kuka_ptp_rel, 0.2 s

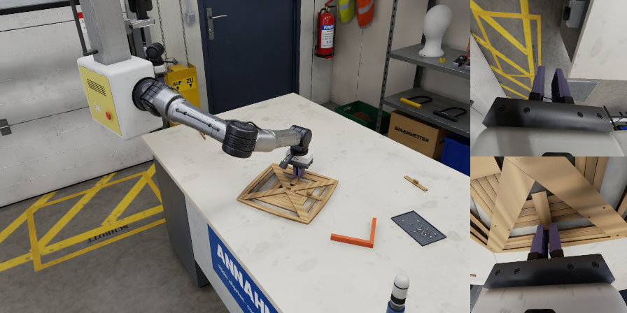R joints 30 82 -50 91 -98 68 -7, 411 -590 31, 4 1 -100, -25 97 0, 7. L joints 76 74 -73 130 90 -95 35, 380 340 209, 0 0 -100, -34 -94 0, 16. Torso joints 276. Base. Camera -618 -1428 896, 55 66 -51, 74 -67 -6

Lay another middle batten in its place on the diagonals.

R: PTP_REL {A1 -0.23, A2 0.16, A3 -0.10, A4 0.13, A5 0.07, A6 -0.34, A7 0.02}
R: GRIP(0.0)
L: PTP_REL {A1 0.02, A2 0.00, A3 0.01, A4 -0.05, A5 0.00, A6 -0.02, A7 -0.05}
